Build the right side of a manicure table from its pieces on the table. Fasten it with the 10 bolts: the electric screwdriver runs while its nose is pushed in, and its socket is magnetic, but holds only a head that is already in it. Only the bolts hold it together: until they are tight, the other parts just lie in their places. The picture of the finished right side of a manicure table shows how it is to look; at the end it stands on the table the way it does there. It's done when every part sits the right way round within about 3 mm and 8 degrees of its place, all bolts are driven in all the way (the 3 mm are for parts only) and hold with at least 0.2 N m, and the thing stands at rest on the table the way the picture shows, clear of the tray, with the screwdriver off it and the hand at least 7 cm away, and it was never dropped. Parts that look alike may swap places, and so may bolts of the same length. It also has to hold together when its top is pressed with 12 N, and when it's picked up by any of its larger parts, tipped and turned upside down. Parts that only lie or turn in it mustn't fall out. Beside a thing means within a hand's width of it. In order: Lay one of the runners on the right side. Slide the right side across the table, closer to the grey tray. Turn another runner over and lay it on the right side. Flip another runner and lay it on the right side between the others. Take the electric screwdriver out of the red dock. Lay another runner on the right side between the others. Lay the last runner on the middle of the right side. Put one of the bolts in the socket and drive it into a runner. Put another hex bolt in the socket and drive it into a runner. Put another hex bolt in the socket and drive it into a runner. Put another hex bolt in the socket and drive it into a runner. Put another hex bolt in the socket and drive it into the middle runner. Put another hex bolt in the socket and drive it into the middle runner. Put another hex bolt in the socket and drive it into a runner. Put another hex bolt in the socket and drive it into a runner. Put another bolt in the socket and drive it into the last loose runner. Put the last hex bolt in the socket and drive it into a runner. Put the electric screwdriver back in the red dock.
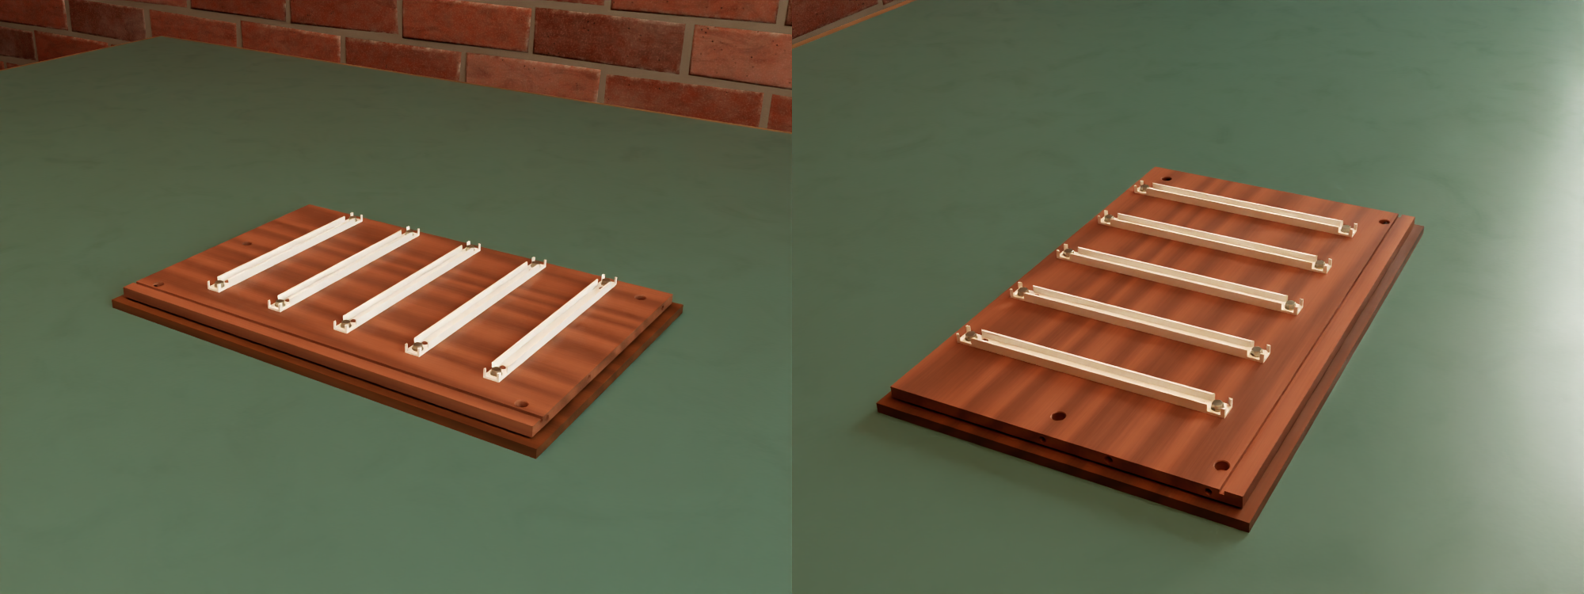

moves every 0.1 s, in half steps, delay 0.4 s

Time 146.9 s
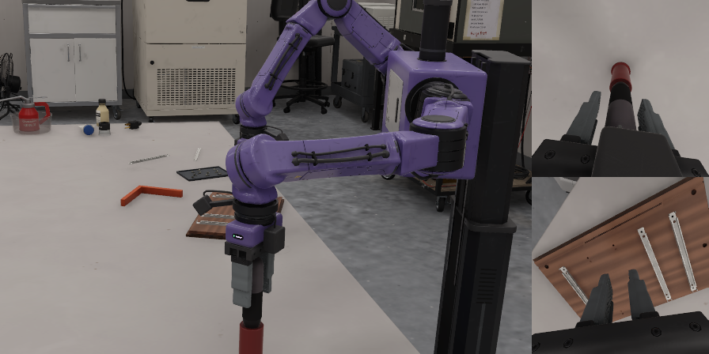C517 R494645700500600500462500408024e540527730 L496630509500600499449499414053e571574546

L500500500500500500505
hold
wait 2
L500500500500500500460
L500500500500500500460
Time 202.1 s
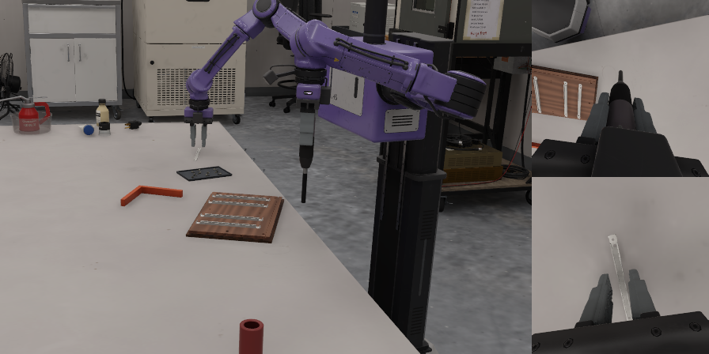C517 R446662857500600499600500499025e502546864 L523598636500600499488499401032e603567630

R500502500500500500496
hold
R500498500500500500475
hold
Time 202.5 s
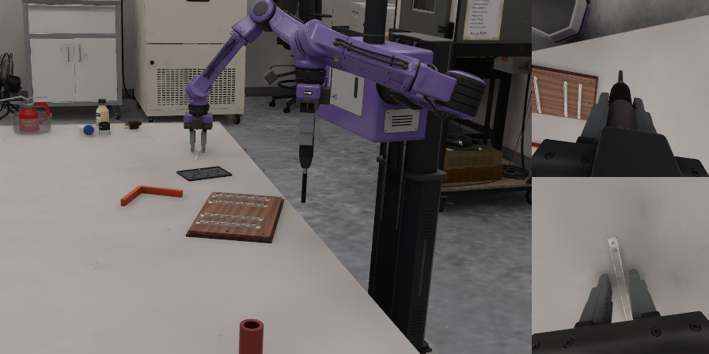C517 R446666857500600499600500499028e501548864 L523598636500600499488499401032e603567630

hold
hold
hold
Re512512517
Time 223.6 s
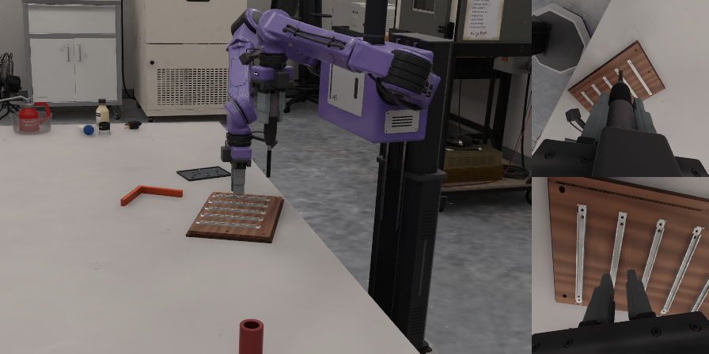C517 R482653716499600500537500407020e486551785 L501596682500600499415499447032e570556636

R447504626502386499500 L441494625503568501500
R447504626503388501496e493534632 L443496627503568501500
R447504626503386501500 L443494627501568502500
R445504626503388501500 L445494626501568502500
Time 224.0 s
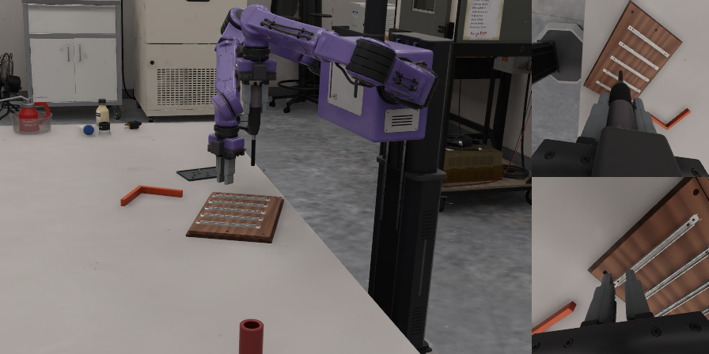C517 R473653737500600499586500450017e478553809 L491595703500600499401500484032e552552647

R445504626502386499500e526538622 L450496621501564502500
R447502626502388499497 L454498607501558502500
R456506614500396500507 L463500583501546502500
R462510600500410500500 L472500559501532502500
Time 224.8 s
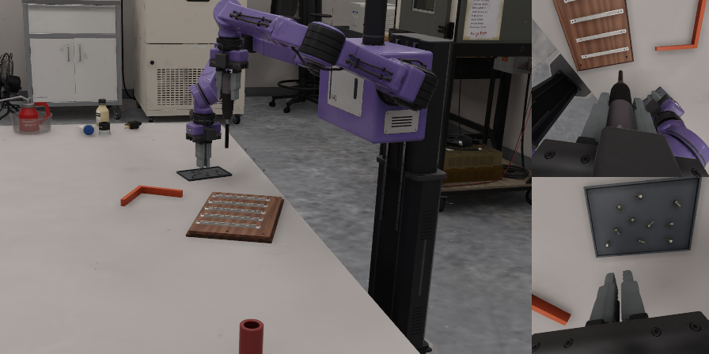C517 R455655778500600499573501568010e484565849 L474595740499600500414500550032e531549678

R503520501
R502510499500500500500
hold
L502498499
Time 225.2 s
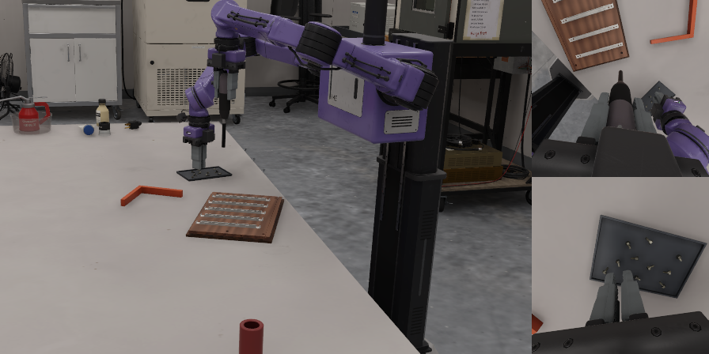C517 R452660784500600500557500582010e485568852 L473596741499600500415499553032e530549680

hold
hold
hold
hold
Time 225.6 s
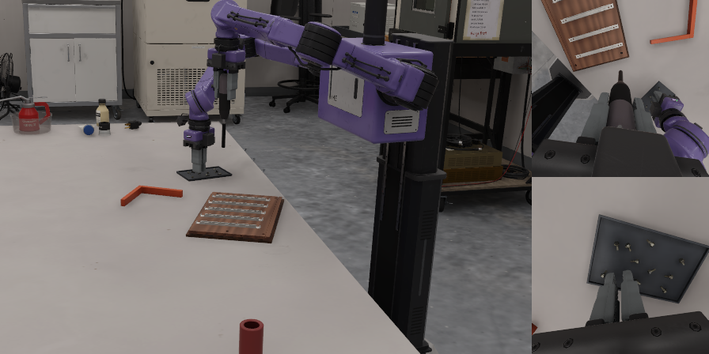C517 R452661784500600500557500582010e485568852 L473596741499600500415499553032e530549680

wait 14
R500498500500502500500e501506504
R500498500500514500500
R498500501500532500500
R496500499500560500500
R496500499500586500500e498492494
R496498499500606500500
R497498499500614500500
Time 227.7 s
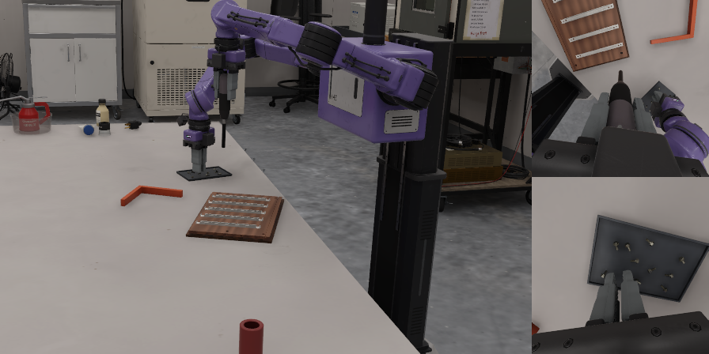C517 R452661784500600500563500578010e485569852 L473596741499600500415499553032e530549680

R497496499500618500500e498486492
R497498499500618500500
R496500501500618500500
R496500501500618500500e496484489
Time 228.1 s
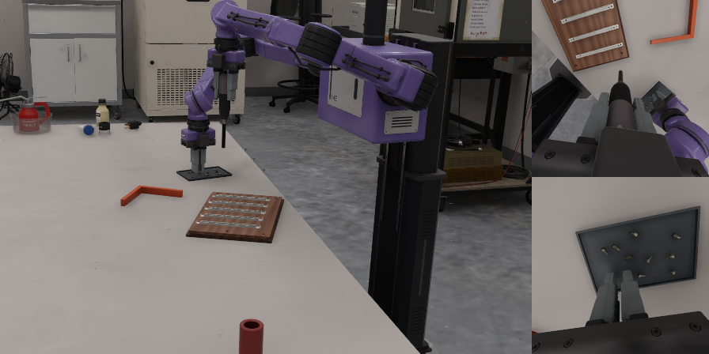C517 R451661784500600500594500533010e484567851 L473596741499600500415499553032e530549680

R496498501500620500500
R496498501500620500500e496484489
R496500501500620500500
R498500501500618500500e496484487
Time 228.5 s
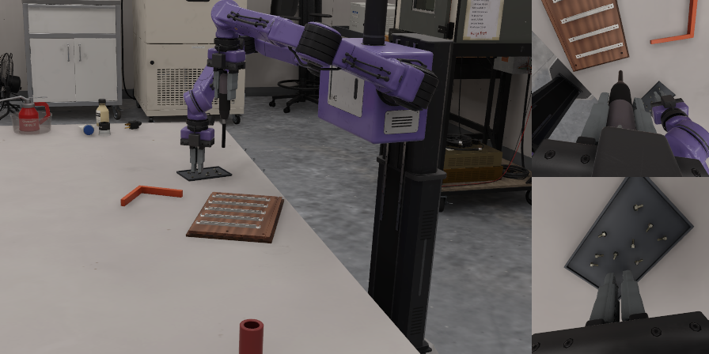C517 R451661784500600500594500465010e484564849 L473596741499600500415499553032e530549680

R496500501500618500500
R496498501500618500500e497482484
R494498502500620500500
R496498501500620500500e498478482
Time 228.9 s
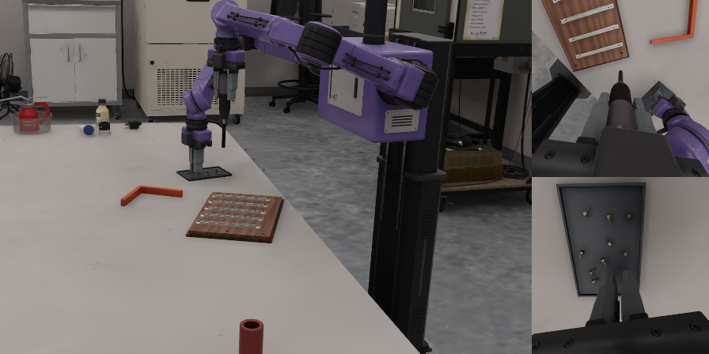C517 R450661784500600500549500413010e483561847 L473596741499600500415499553032e530549680

R496498499500620500500
R496498499500618500500e497476476
R496498499500618500500
R496500499500618500500e498476473
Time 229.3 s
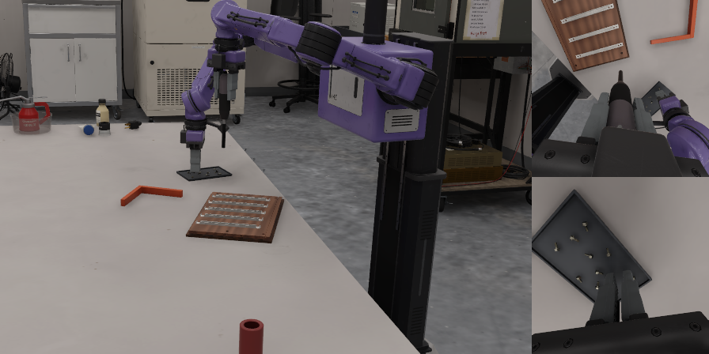C517 R449661784500600500482500402010e483557844 L473596741499600500415499553032e530549680

R496500499500618500500
R496500499500612500500e500476473
R496498499500594500500
R498498501500570500500e501470464
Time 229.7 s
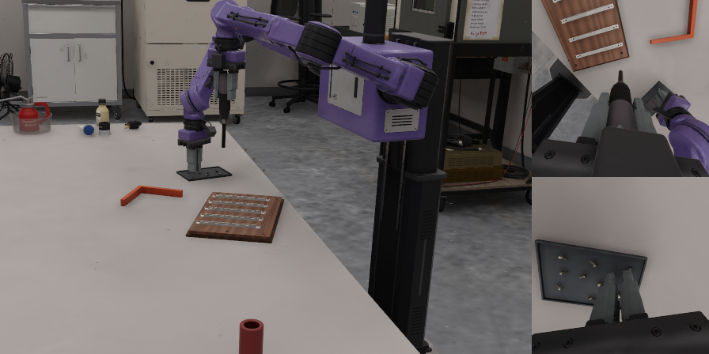C517 R449661784500600501423500436010e482553839 L473596741499600500415499553032e530549680

R501498502500542500500
R500498500
hold
hold
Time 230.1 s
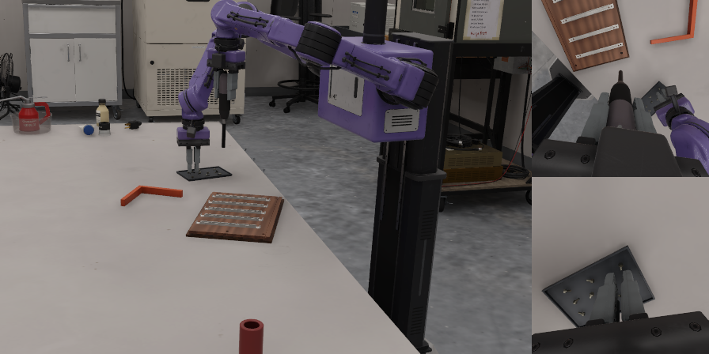C517 R448661784501600500401501489010e482548834 L473596741499600500415499553032e530549680

hold
hold
hold
hold
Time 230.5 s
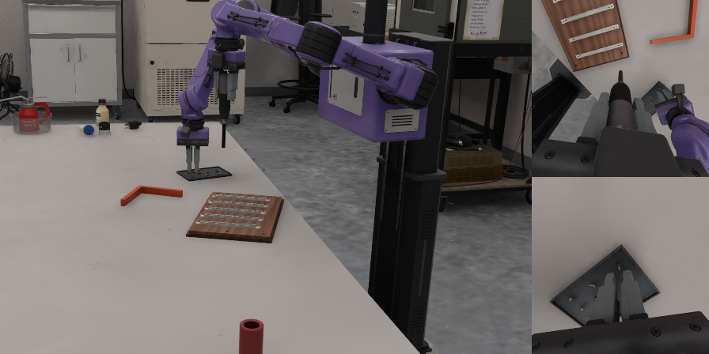C517 R448661784501600500400501497010e483546832 L473596741499600500415499553032e530549680

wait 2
R500502500
R500506500500498500500e499498490
R500514500501494502500
R500520500501492502500e495502478
R500524500501492502500
R499522503500494500500
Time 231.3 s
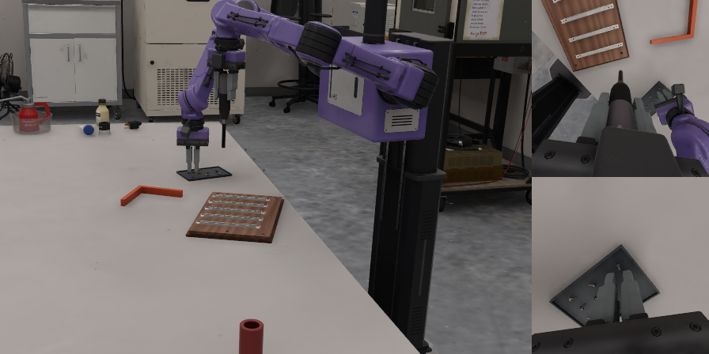C517 R448661784501600500400501497010e483547832 L473596741499600500415499553032e530549680

R501516502
R500510500
hold
hold
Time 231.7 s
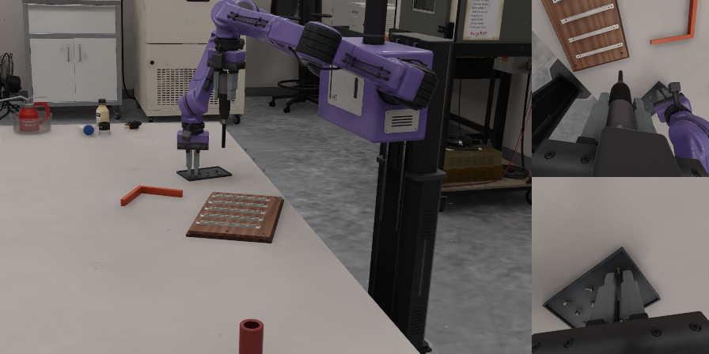C517 R448665784500600501400500493010e482547829 L473596741499600500415499553032e530549680

hold
hold
hold
hold
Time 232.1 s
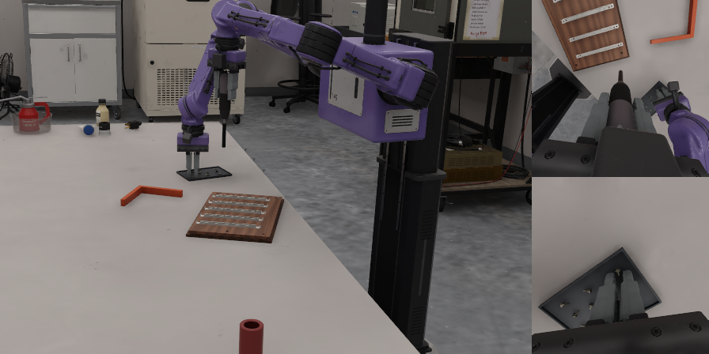C517 R447666784500600500400500492010e481548828 L473596741499600500415499553032e530549680

hold
hold
R500502500
hold
R500500500
R500500500500500500497
hold
R502500499500500500497
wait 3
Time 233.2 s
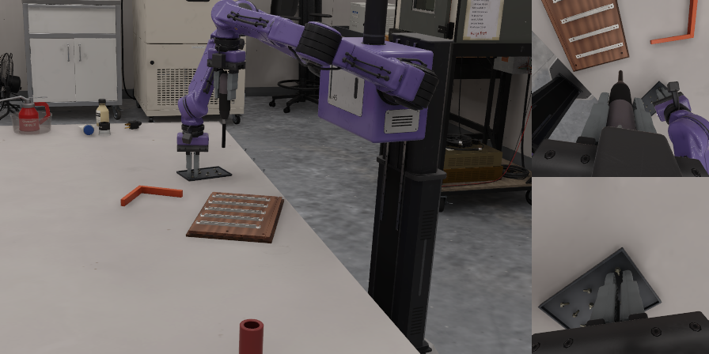C517 R447666784500600500400500492004e481548829 L473596741499600500415499553032e530549680

hold
R500500500500500500509
hold
hold
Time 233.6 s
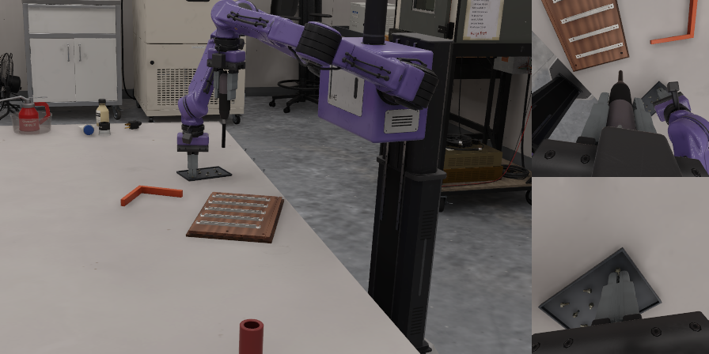C517 R448666784500600500400500492002e481548828 L473596741499600500415499553032e530549680

hold
hold
hold
hold
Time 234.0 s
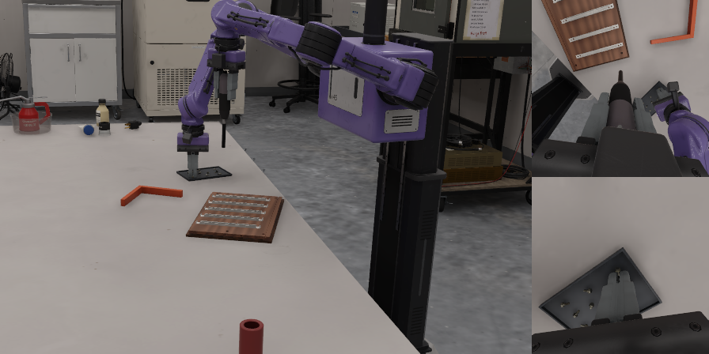C517 R448666784500600500400500492002e481548829 L473596741499600500415499553032e530549680

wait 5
R500496500
R502490499
R503476497
R506460492495498497500
R512452479487494492500
R527456458469486482500
R542464434449478472500
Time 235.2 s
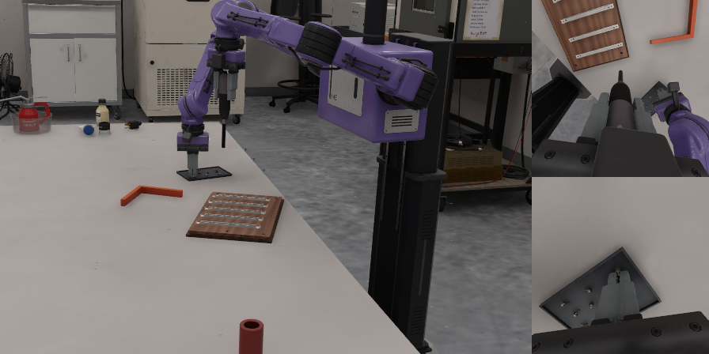C517 R448664784500600500400500492003e482547829 L473596741499600500415499553032e530549680

R559468406428470464500e504592601
R570464388410466459500
R573456379398466461500
R571450377393470464500
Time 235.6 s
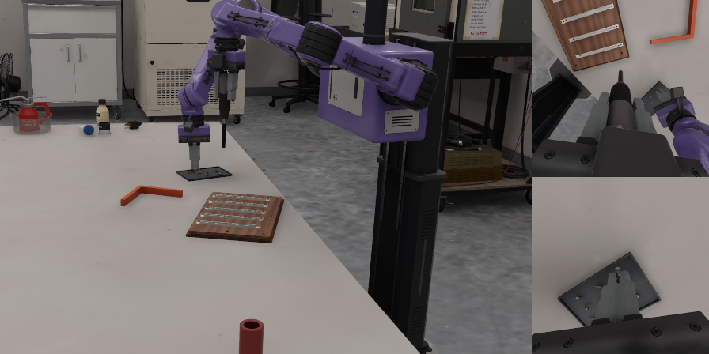C517 R452657778509599487401507485003e484548837 L473596741499600500415499553032e530549680

R564450384392476469500
R556456397399482473500
R544464419418488479500
R530474442441494485500
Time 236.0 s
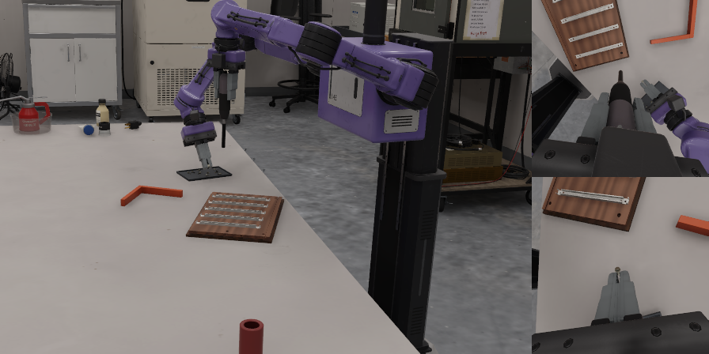C517 R464650759537574444410514459003e484567850 L473596741499600500415499553032e530549680

R517484467466498492500
hold
hold
R502500499498500501500
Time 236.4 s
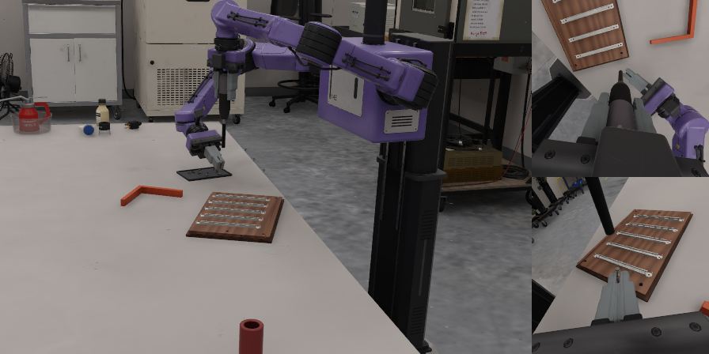C517 R472644744551534421416503447003e483582848 L473596741499600500415499553032e530549680

hold
hold
hold
hold
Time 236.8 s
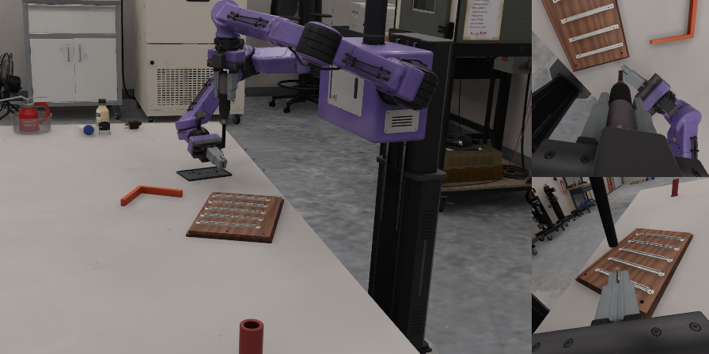C517 R473643742552527419416500446003e483585848 L473596741499600500415499553032e530549680

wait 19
L500500500
L503506501
L503516501
L503524503
L503530503
L503530503500502500500
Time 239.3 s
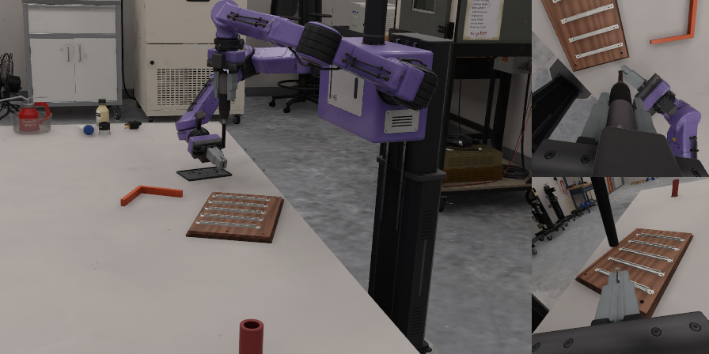C517 R473643742552527419416500446003e483585848 L473596741499600500415499553032e530549680

L503524501
L501518502
L500512500
L501510502
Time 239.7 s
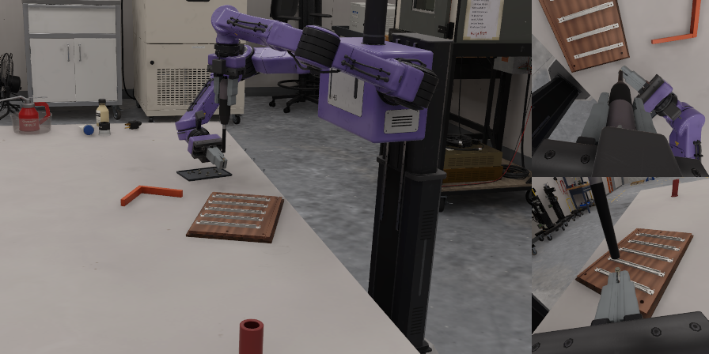C517 R473643742552527419416500446003e483585848 L473601742499600500415499553032e530552679

L502506499
L502504499
R502496499492500496500
R501496497484500490500
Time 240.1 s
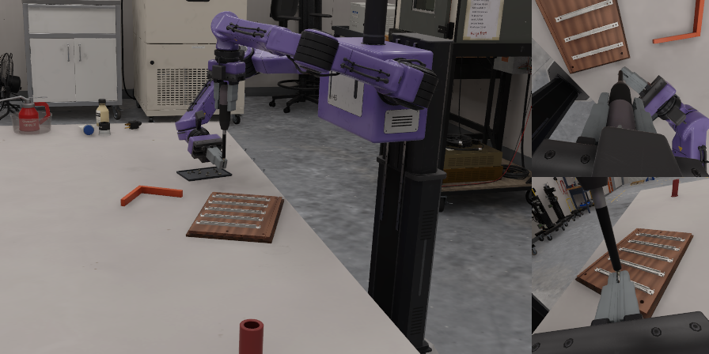C517 R473643742552528419416500446003e483585848 L473604742499600500416499554032e529553679

R501496497476500484500e504542492
R501496496471500482500
R501496496469500482500
R503496495469500482500
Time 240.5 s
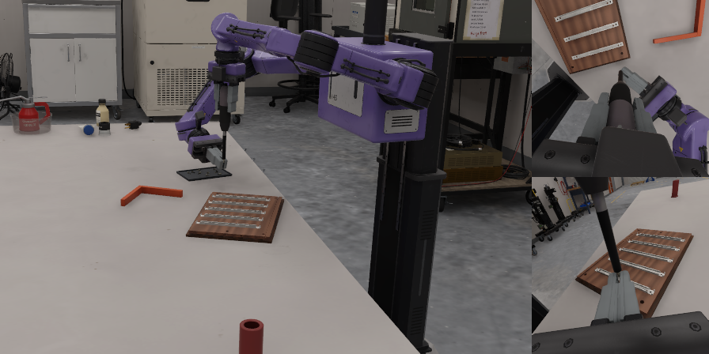C517 R473643742552524418416500446003e483586848 L474604742499600500416499554032e529554679

R503496495471500482500
R503496495471502482500
R501496497477502486500
L501502502
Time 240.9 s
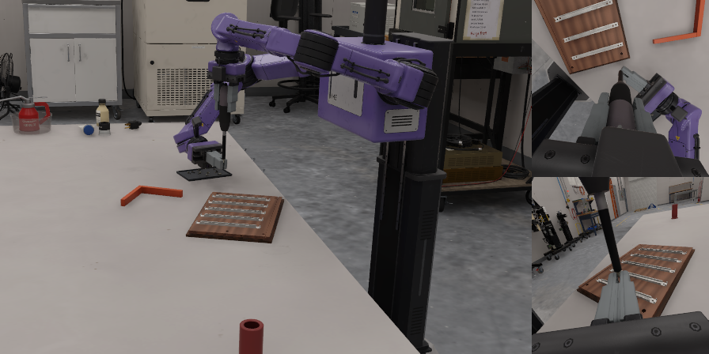C517 R473643742554505416416500446003e483594845 L473604742499600500416499554032e529553679

R500498500503500503500 L501506502
R501498502518500511500 L501510502
R501496502521500512500 L502510499
R501496502
